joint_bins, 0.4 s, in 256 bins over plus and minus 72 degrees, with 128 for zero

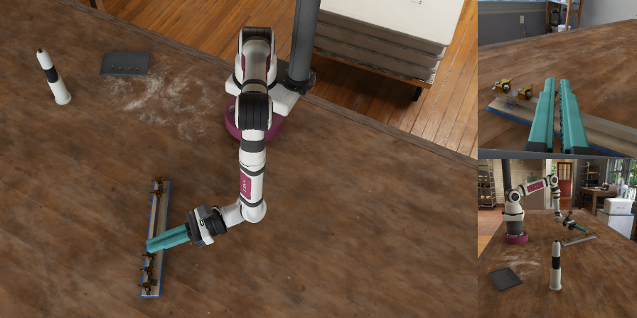R joints -26 65 109 -135 90 -32, 481 -12 822, 70 -68 -21, -69 -72 0, 6. Camera 763 382 1848, -48 -27 -84, -49 87 -1

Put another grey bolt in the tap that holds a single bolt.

127 130 126 128 128 128 21
